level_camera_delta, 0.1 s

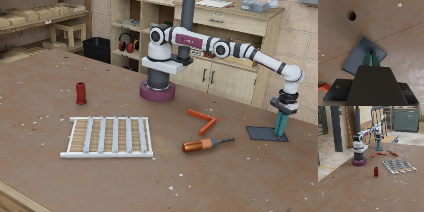R 515 672 1137, 0 100 0, 51 0 -86, 6. Camera 690, 3 46 89, 100 -6 0

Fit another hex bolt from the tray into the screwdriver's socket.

R499501501500500500494
